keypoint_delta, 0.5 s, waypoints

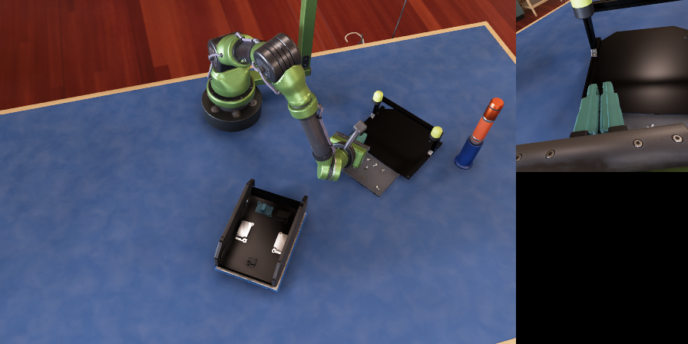R 273 1056 847, 49 44 75, 84 0 -54, 6. Camera 1086, 0 82 57, 100 0 0

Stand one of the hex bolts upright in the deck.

R501501498504500497496500502
